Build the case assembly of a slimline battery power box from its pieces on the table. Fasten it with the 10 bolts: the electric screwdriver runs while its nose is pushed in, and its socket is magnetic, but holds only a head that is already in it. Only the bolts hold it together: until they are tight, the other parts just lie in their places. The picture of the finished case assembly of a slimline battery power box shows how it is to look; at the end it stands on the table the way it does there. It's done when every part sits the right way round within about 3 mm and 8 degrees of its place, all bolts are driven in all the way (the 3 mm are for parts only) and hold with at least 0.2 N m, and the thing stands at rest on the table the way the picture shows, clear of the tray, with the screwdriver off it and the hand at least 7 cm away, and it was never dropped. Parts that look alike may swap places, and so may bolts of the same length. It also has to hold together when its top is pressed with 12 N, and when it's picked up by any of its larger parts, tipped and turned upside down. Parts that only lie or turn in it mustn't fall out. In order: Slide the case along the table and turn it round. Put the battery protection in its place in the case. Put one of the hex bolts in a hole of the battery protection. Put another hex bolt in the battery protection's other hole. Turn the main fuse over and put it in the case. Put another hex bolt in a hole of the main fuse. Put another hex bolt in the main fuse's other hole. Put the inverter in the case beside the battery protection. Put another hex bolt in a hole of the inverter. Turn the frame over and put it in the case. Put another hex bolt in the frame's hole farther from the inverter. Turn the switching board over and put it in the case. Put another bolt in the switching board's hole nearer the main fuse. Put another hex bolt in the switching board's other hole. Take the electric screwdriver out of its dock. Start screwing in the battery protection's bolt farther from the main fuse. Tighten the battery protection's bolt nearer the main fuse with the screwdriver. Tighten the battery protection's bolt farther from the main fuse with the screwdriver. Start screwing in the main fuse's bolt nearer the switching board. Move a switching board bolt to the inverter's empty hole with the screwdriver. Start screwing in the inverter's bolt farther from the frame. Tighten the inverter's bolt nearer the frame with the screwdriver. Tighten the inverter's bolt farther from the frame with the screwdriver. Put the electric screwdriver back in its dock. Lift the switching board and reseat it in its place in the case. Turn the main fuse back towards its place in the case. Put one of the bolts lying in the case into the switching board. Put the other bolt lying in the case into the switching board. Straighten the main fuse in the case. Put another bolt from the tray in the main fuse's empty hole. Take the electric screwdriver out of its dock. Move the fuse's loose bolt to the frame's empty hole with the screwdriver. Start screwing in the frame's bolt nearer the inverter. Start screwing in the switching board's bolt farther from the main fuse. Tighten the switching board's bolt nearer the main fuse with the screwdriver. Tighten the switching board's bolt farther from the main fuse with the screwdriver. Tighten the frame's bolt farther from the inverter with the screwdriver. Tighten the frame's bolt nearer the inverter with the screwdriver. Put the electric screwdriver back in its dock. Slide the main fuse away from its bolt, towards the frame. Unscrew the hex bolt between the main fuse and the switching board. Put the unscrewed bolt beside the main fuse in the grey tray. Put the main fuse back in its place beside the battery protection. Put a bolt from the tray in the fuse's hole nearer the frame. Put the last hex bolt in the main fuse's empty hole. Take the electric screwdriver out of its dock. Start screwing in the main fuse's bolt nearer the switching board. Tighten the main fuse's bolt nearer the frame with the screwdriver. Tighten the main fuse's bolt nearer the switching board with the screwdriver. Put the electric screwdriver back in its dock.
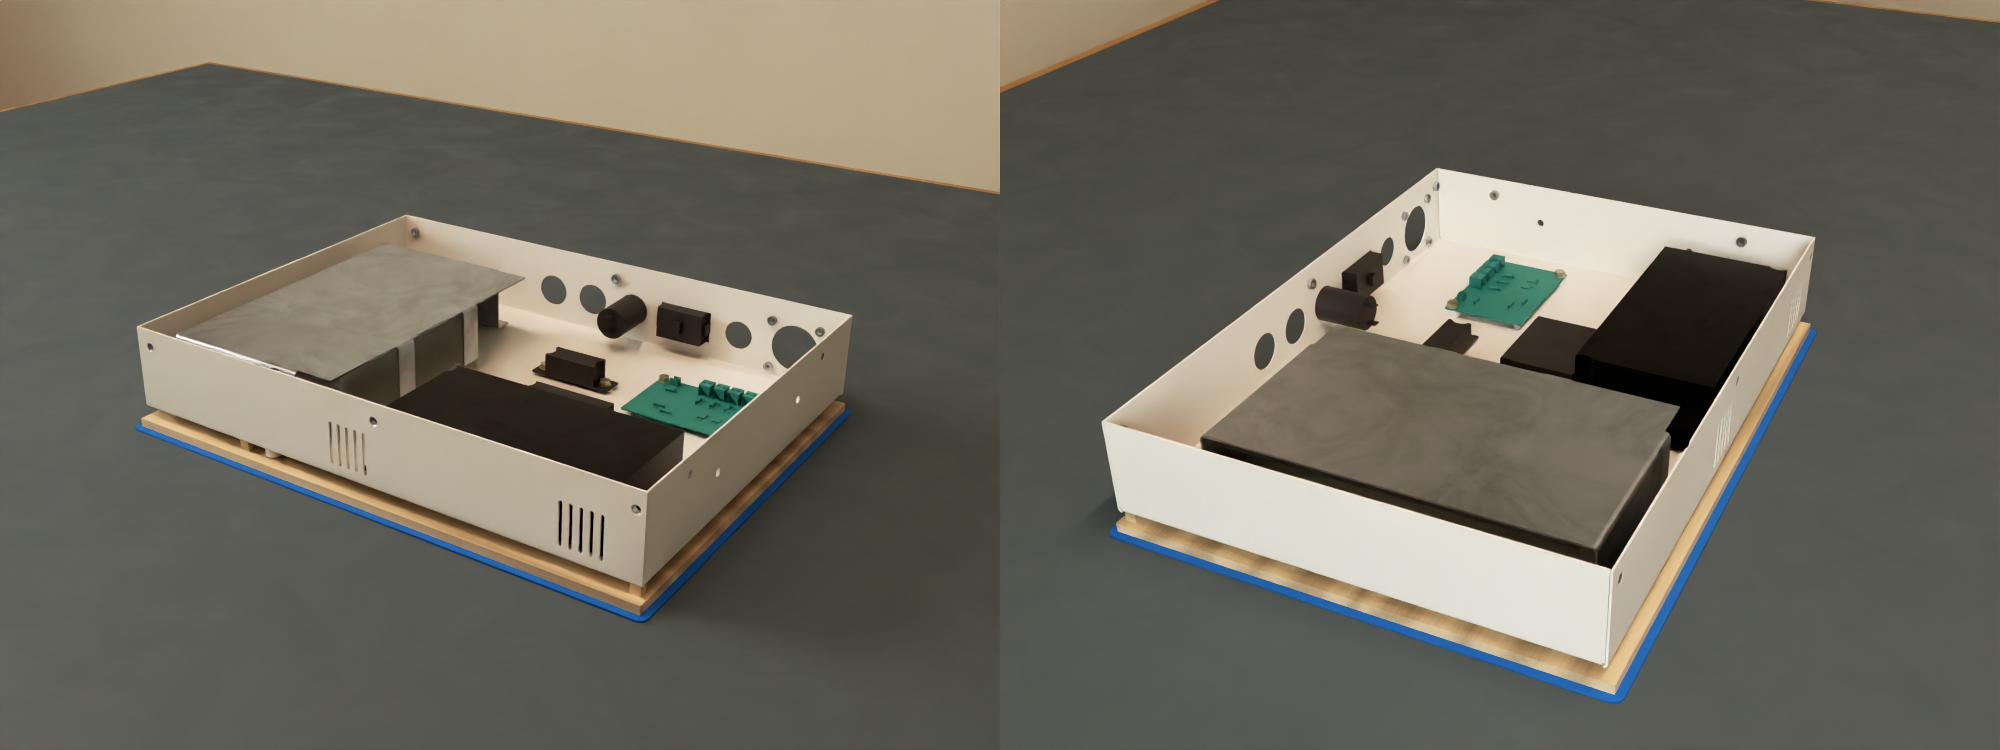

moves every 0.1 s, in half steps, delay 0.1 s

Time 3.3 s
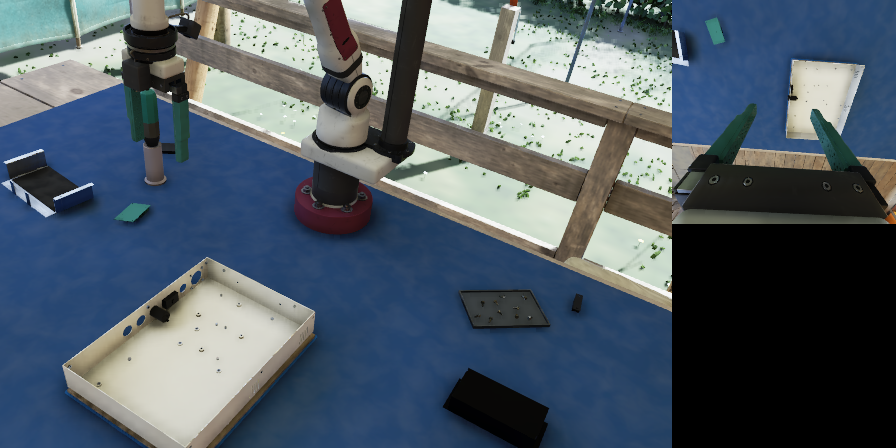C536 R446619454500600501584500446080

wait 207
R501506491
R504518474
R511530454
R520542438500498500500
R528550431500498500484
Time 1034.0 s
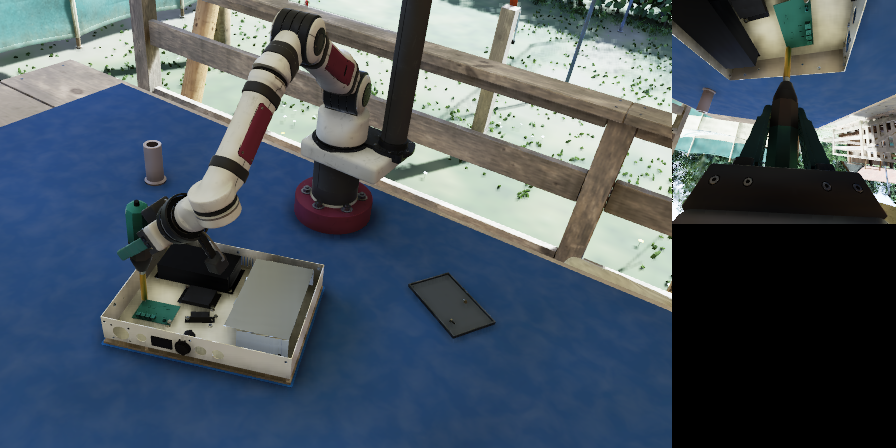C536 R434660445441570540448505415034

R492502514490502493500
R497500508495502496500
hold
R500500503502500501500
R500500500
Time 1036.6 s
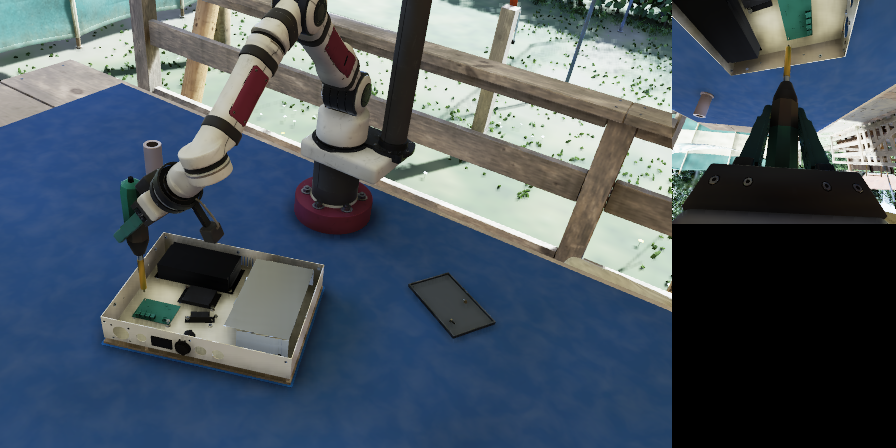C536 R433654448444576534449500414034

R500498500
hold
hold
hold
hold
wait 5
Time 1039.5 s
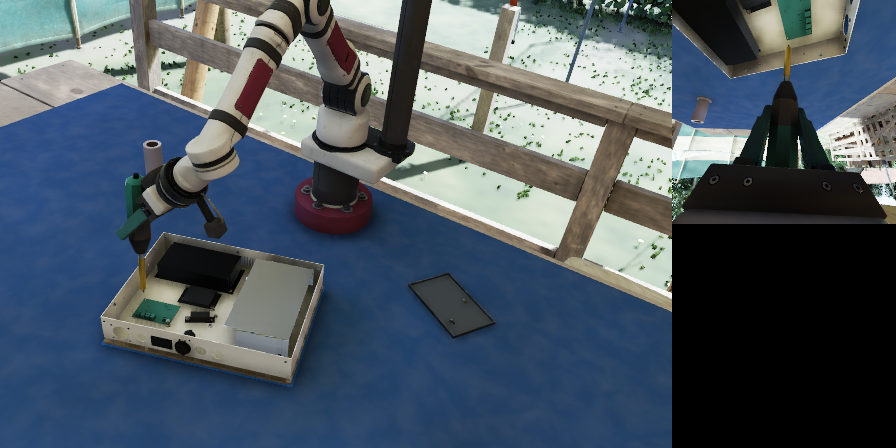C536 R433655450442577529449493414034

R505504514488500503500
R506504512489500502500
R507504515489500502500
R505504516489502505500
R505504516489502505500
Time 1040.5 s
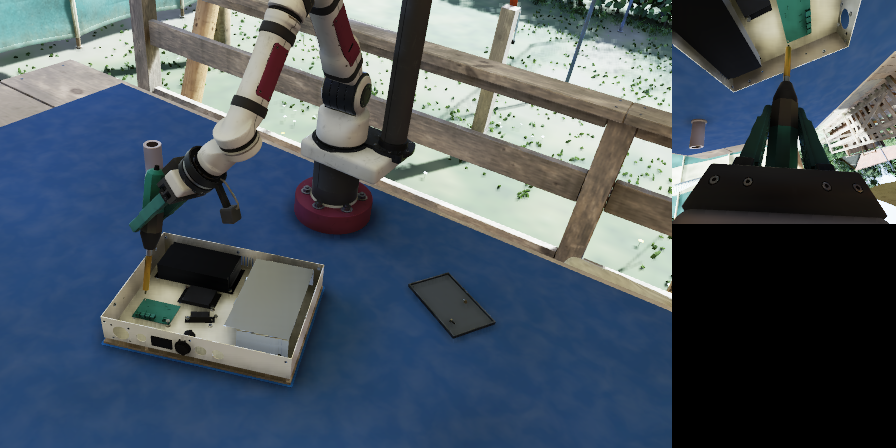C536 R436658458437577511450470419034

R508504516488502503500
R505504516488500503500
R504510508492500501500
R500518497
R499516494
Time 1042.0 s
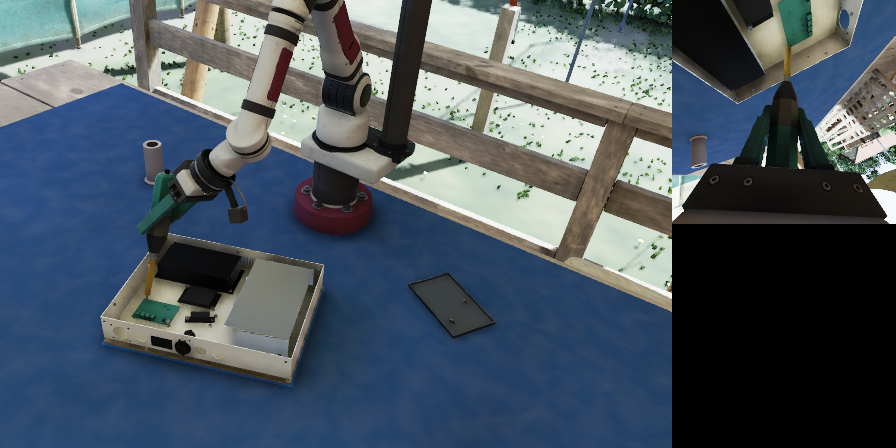C536 R437662461434576502451459423034

R501506496
R499506494
R498506496
R498504499
R498506499
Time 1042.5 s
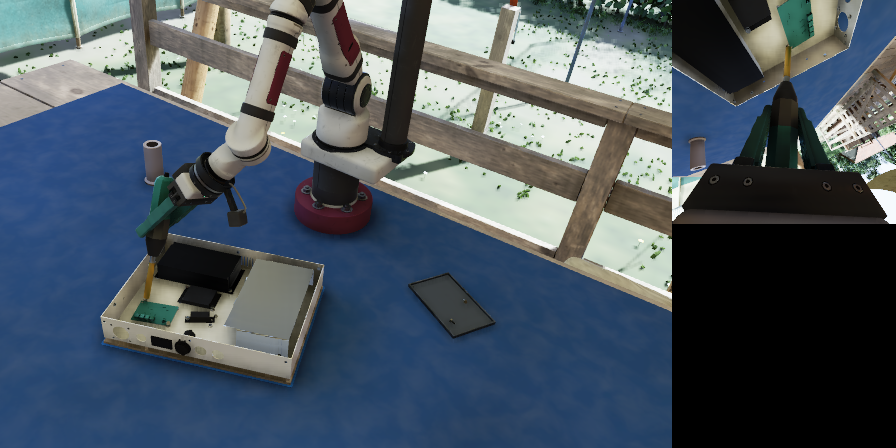C536 R437663460434575501451459423034

hold
R500504500
hold
R500502503
R498498499506500499500
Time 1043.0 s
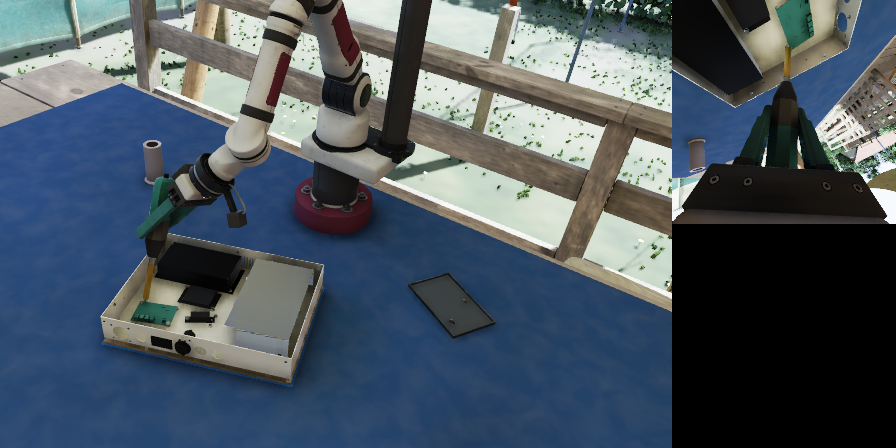C536 R437664460434575501451458423034

R497494490512500497500
R495494484519500494500
R494494481519500494500
R494494481519500494500
R493494483519498494500
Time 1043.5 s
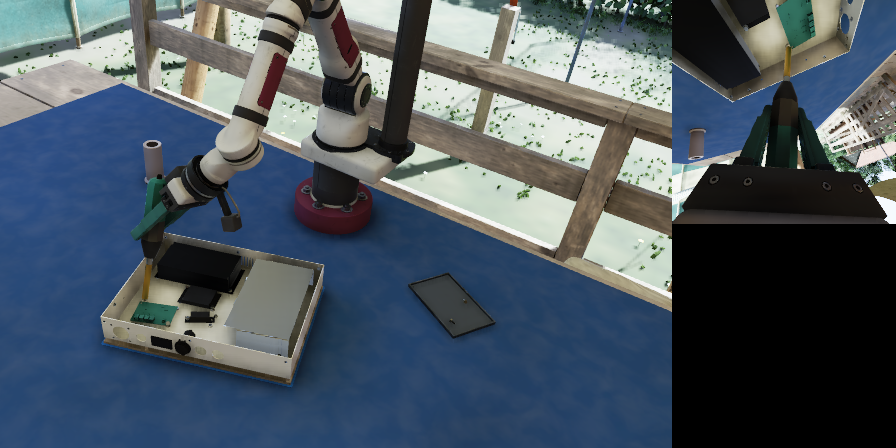C536 R436662457437577510450469419034

R491496481516498495500
R492496480516500495500
R492498480518500496500
R494498481518498496500
R494498481515498496500
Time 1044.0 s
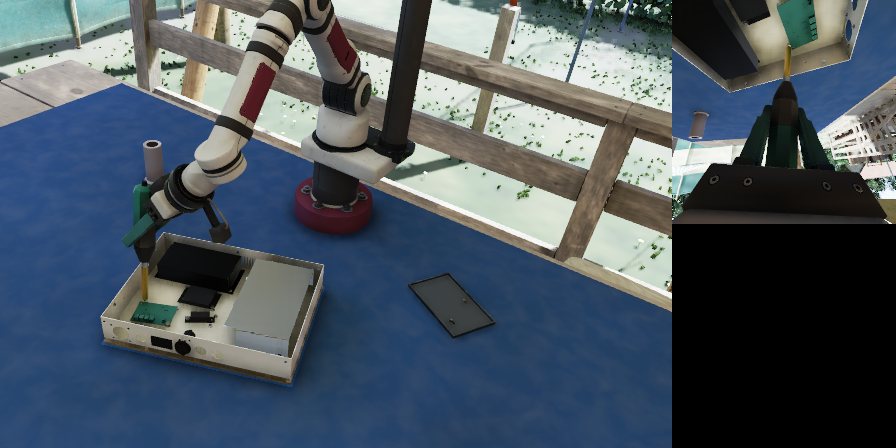C536 R434661452442578524448487415034

R494500481516500495500
R495500484512500497500
hold
hold
hold
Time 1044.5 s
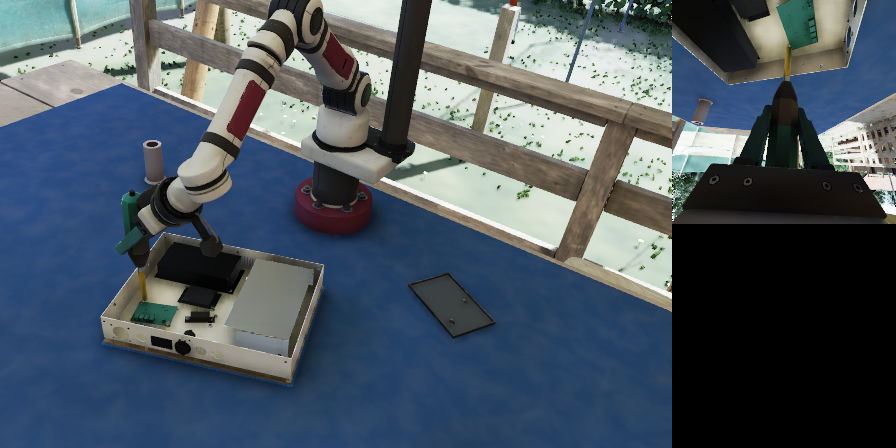C536 R433660448445576534448500415034

R498500499500500500500
hold
R500502500499500502500
hold
hold
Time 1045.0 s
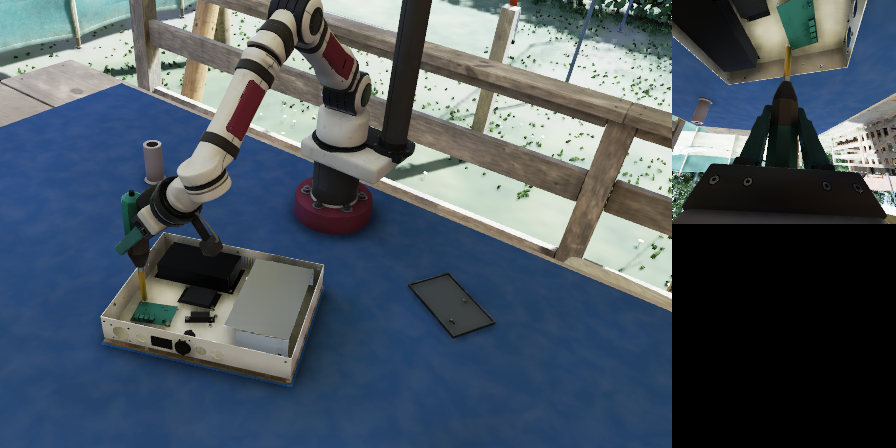C536 R433660448445576534448500414034

hold
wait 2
R498496499
R498480499
R500466500
R501466498
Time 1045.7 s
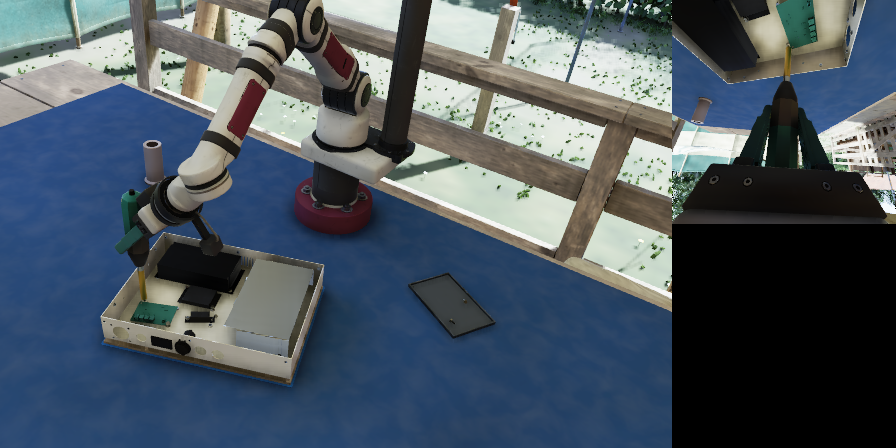C536 R433659448444576533448500414034

R501474498
hold
hold
hold
hold
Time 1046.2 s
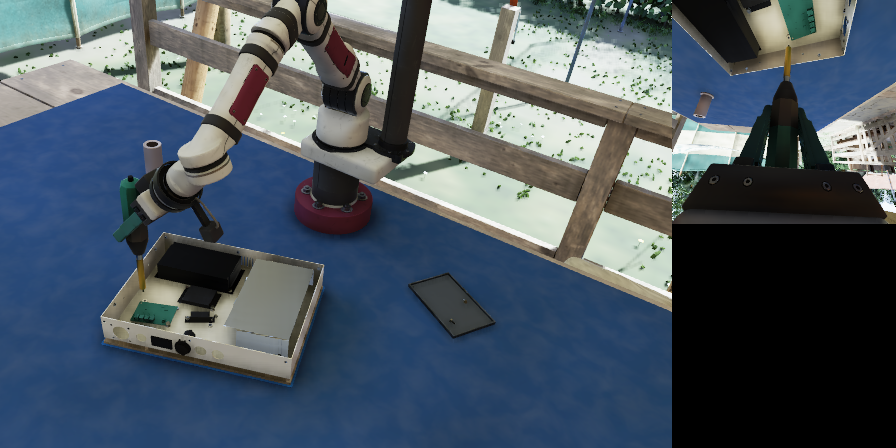C536 R433654448444576533448500414034

hold
hold
hold
hold
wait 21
R500490503
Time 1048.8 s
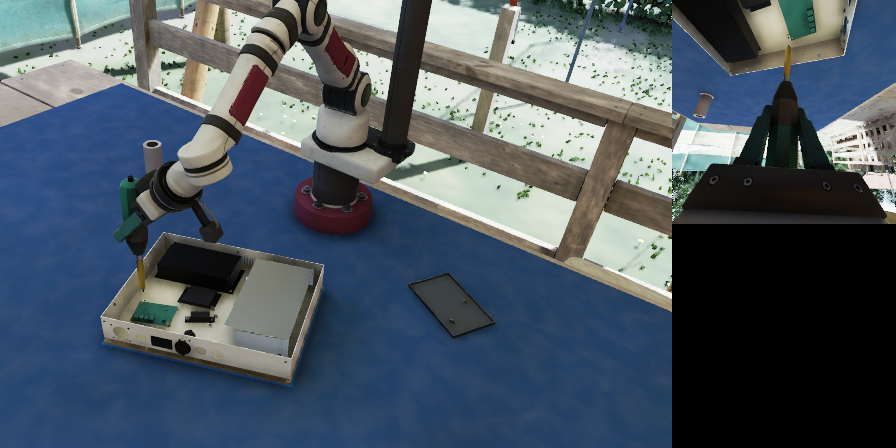C536 R433654448444576533448500414034

R500476507500504500500
R496466519499514502500
R493460537499530502500
R493460554500544500500
R497466565498554499500
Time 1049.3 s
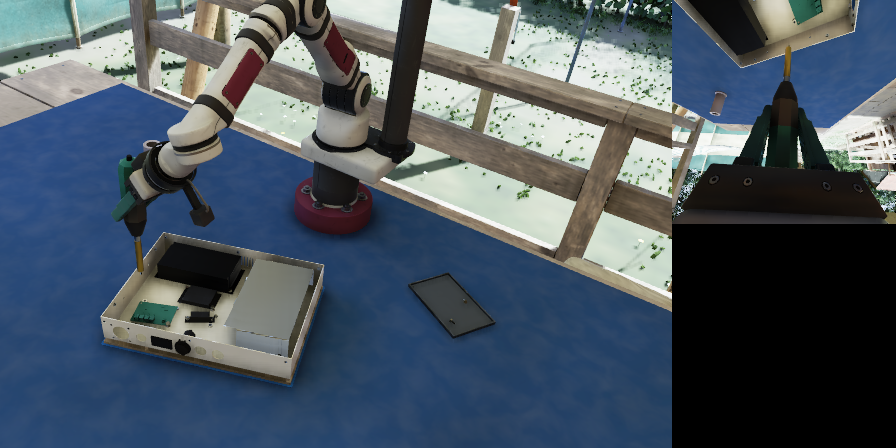C536 R432646454450576541436499423034

R502474568499560502500
R508482567500562500500
R516490563500562500500
R522496555500560500500
R525502548503560500500
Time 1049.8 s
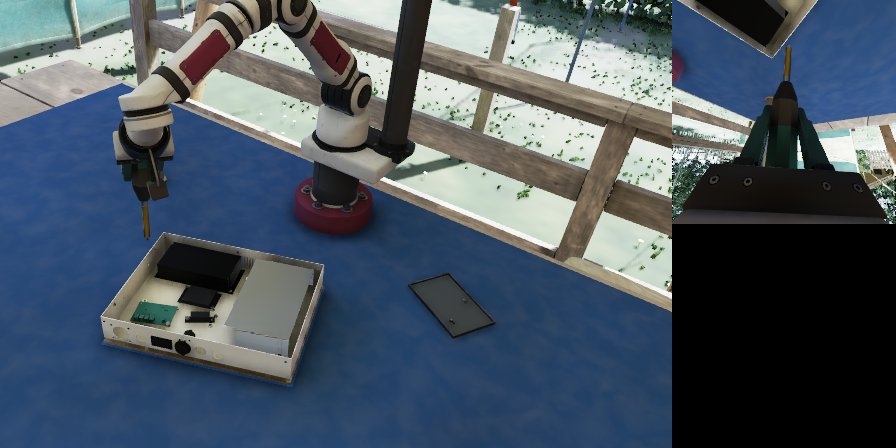C536 R434641471478577559405497469034

R525512540503560500500
R524520535501556498500
R523522526502550497500
R517526517502540497500
R512532511503526500500
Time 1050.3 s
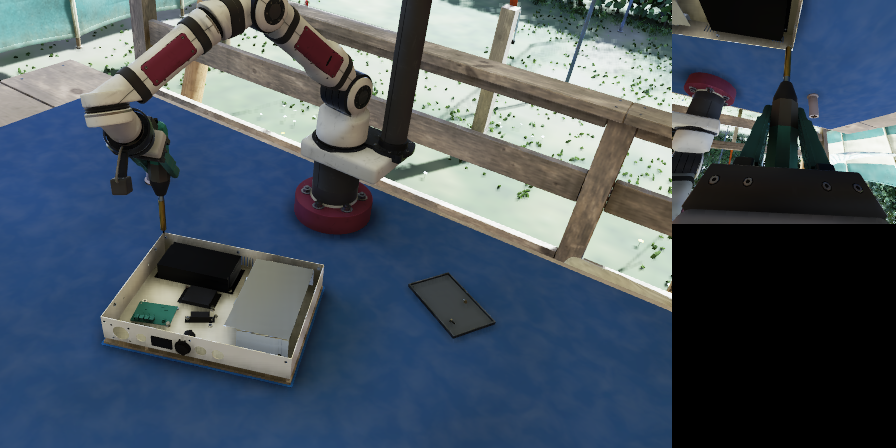C536 R440646481511577563402499519034

R505532506502512501500
R503532502500504500500
R503526500
R504518498
R504508498
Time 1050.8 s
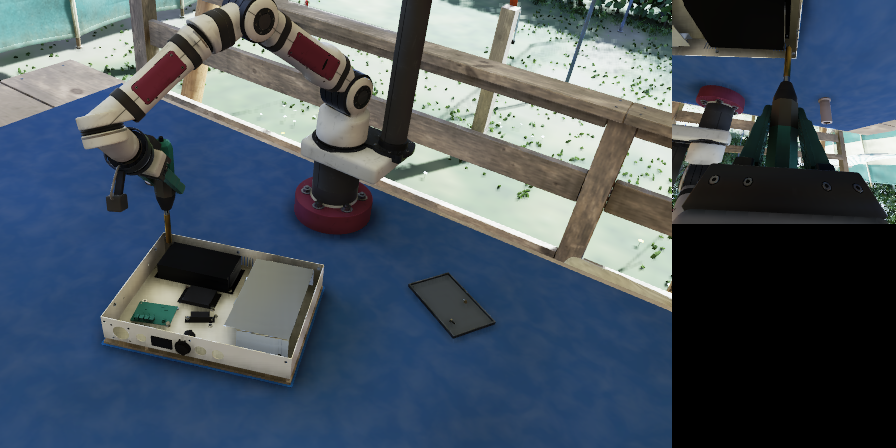C536 R442654482517576563404499527034

R501502498
hold
hold
hold
hold
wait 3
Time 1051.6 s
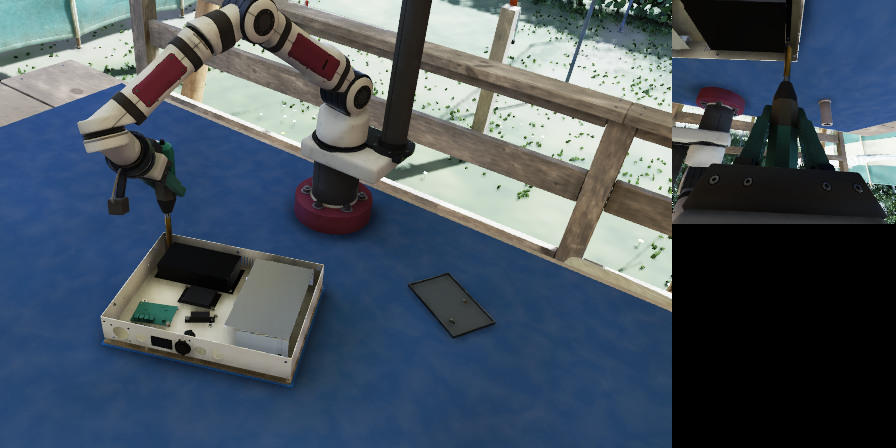C536 R442655482517576563404499527034

hold
hold
hold
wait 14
R501504498
R502508497
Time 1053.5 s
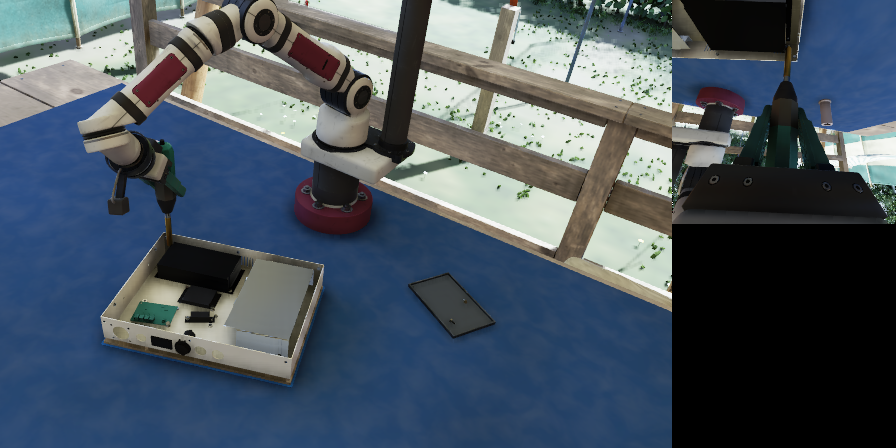C536 R442656482517576563404499527034

R501508496
R500504497
R498506499
R499510502
R500508500
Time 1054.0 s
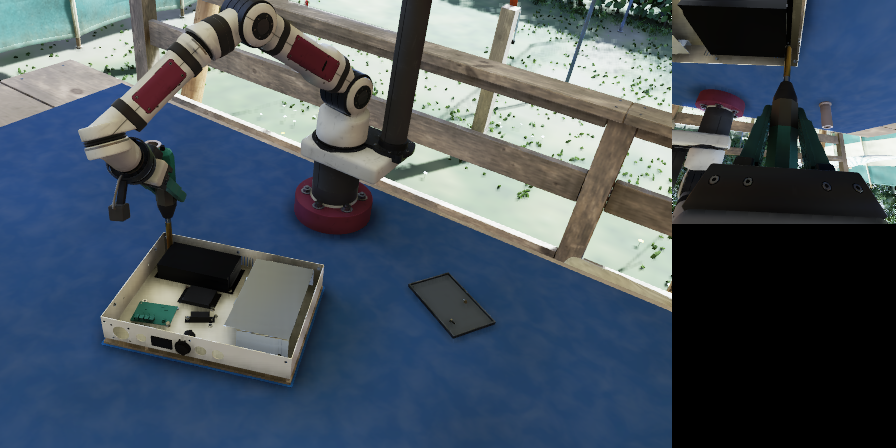C536 R442658481517576563404499527034

hold
hold
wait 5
R500500500
R500502500
R500502500
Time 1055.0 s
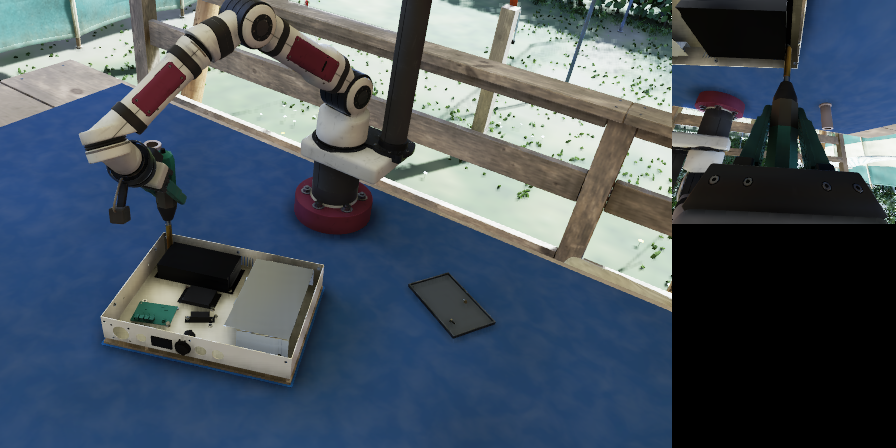C536 R442659481517576563404499527034

R500502500
R500502500
R500498500
hold
hold
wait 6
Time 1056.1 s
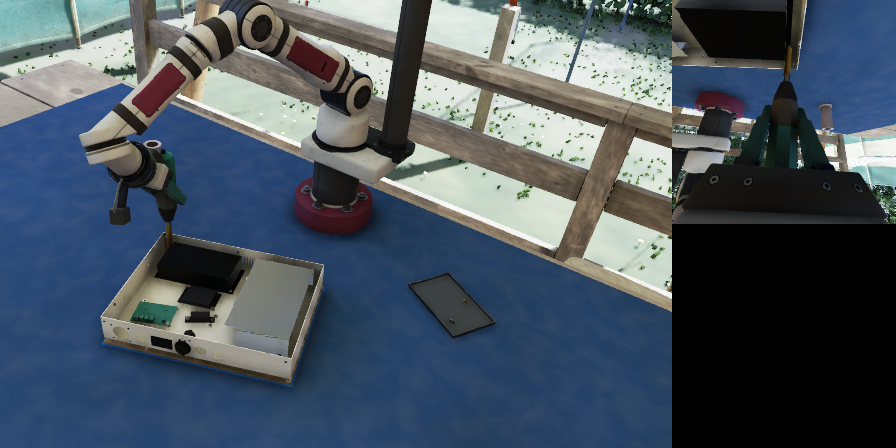C536 R442660482517576563404499527034

hold
hold
R500496500
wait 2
R500500497
R500502497
hold
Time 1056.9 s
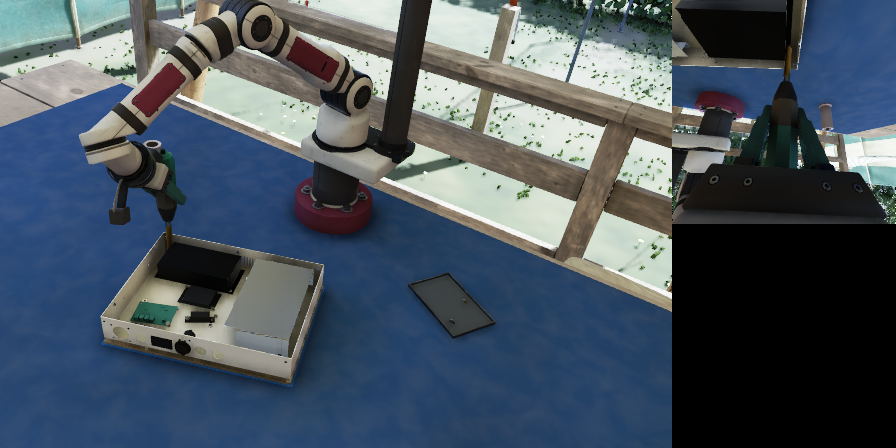C536 R442660481517576563404499527034

R500500500
hold
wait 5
R500498500
R502496501
hold
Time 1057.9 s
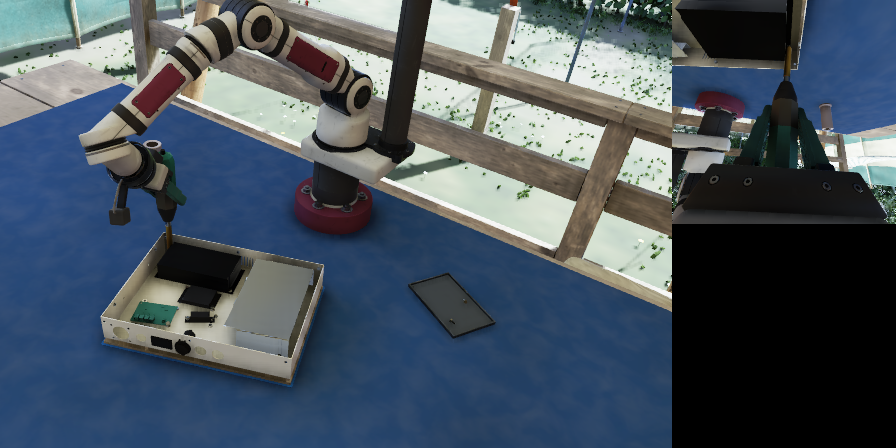C536 R442660481517576563404499527034

hold
hold
R500502500
hold
hold
hold
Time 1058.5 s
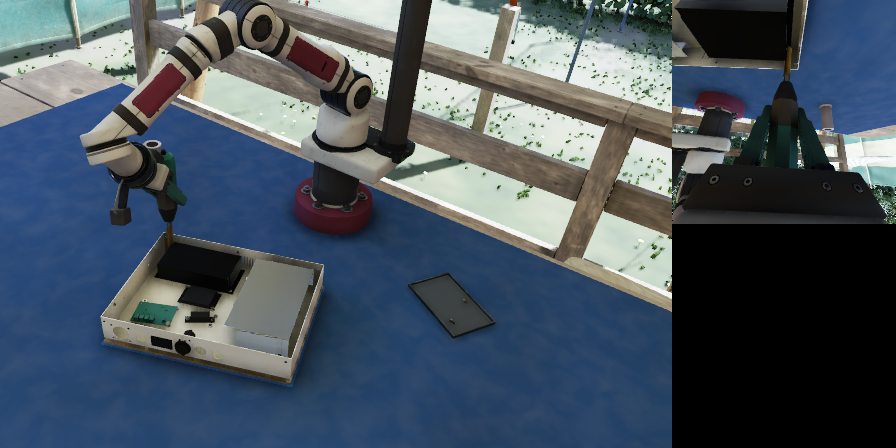C536 R442660482517576563404499527034

hold
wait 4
R500500500
hold
R500502500
R500504500
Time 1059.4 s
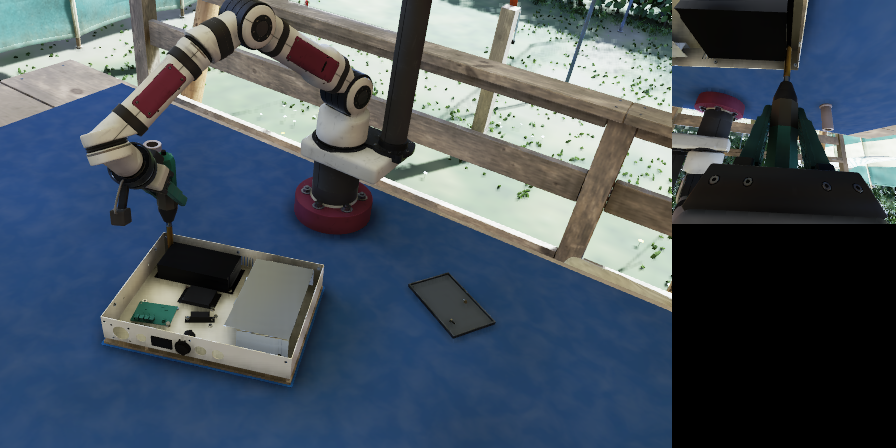C536 R442660482517576563404499527034

hold
hold
hold
hold
hold
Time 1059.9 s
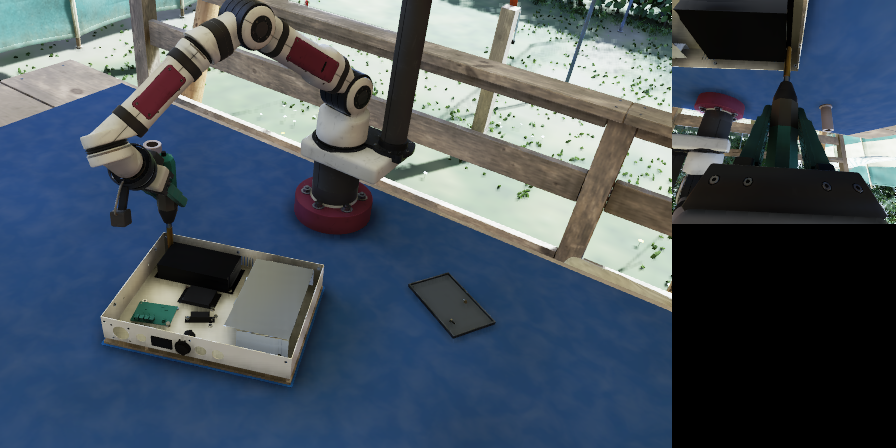C536 R442661482517576563404499527034

hold
hold
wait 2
R500496500
hold
R501496498
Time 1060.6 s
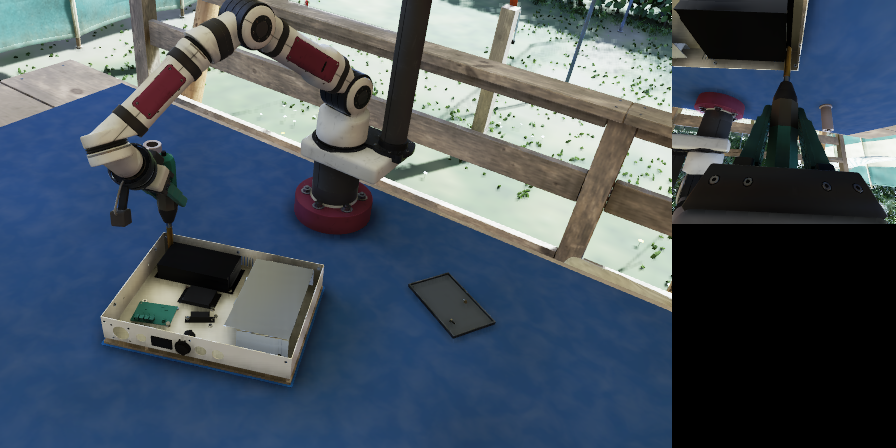C536 R442660482517576563404499527034

R501498498
R501502498
R501504498
hold
hold
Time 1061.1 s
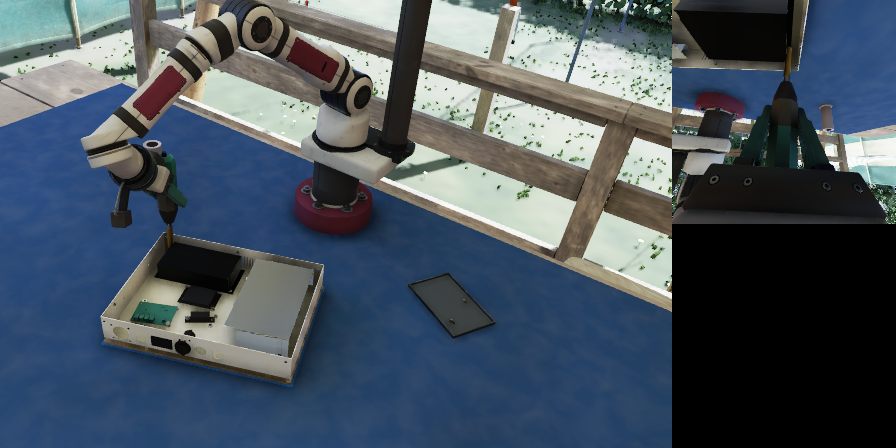C536 R442661481516576563404498527034

hold
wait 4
R500500500
R500496500
hold
hold
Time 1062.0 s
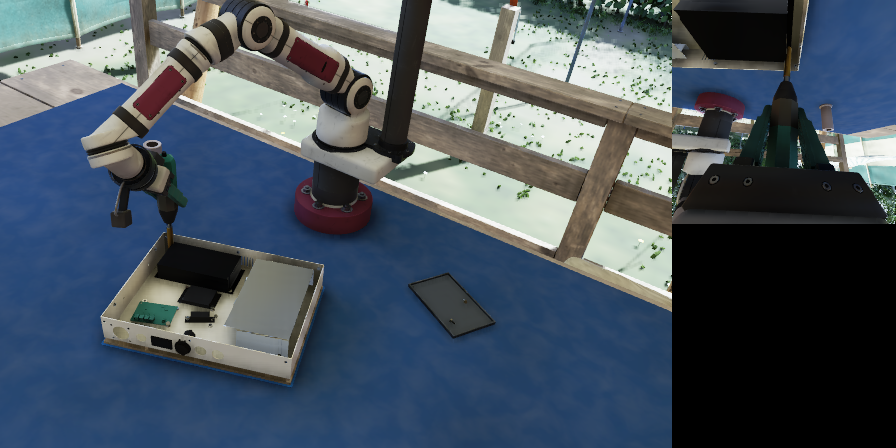C536 R442661481516576563404499527034

hold
R498502499
hold
hold
hold
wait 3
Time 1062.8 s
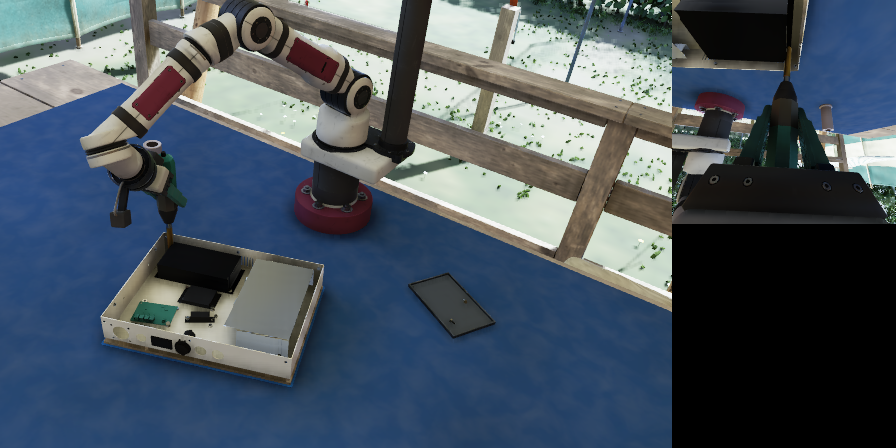C536 R442661481517576563404499527034

hold
hold
hold
R500498500
R500496500
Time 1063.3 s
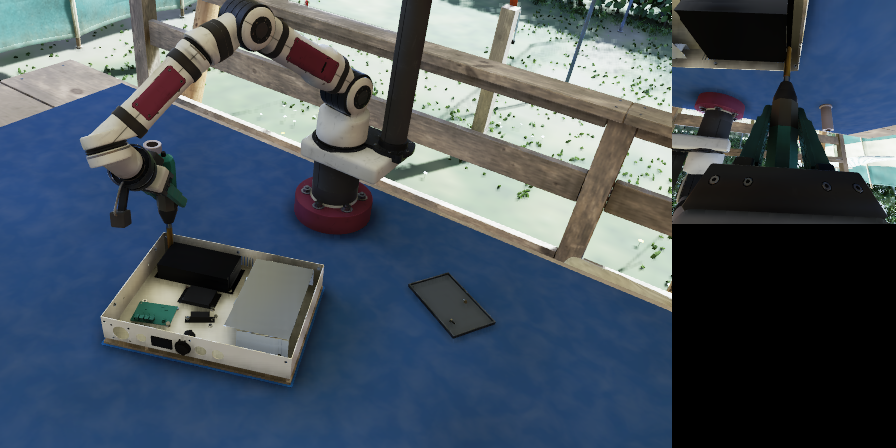C536 R442661481517576563404499527034

hold
R498498499
R498500499
R498502499
R498502499
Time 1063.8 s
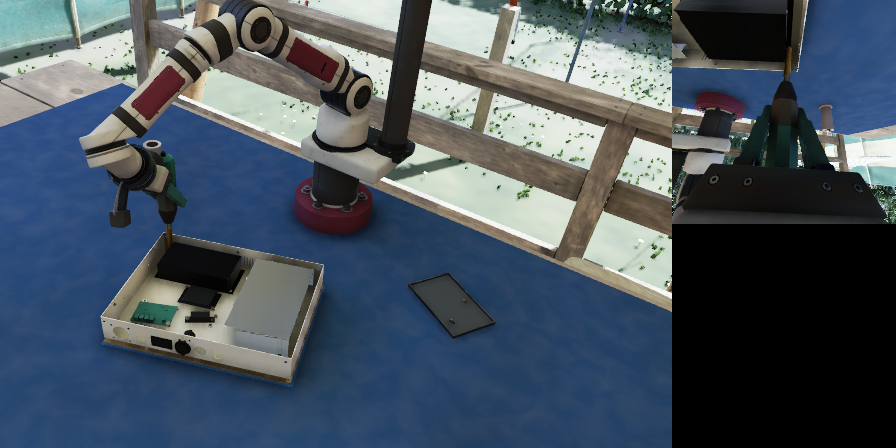C536 R442661481517576563404499527034

hold
hold
hold
hold
hold
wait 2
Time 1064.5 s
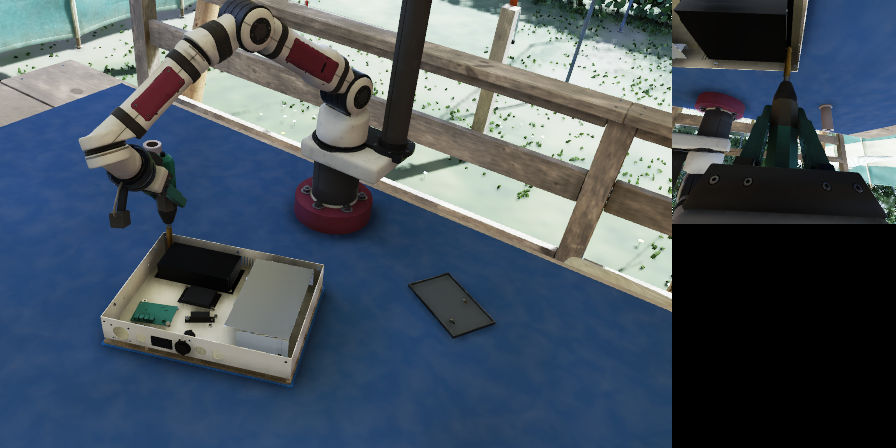C536 R442661481517576563404499527034

R500498500
R500496500
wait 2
R500500500
R500502500
hold
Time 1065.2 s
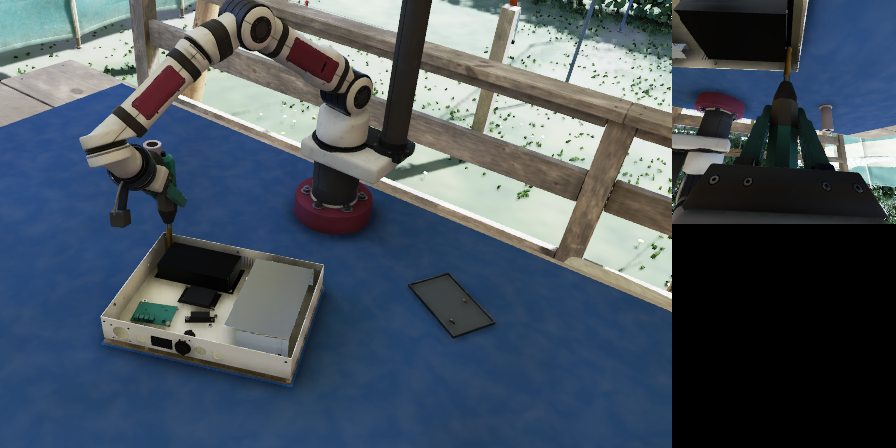C536 R442661481517576563404499527034

hold
hold
hold
hold
hold
hold
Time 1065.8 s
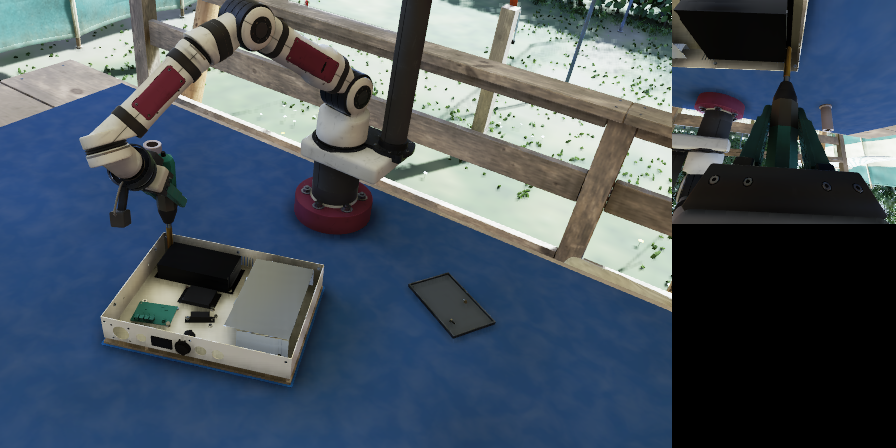C536 R442661481517576563404499527034

hold
R500498500
R500496500
hold
hold
R499500502
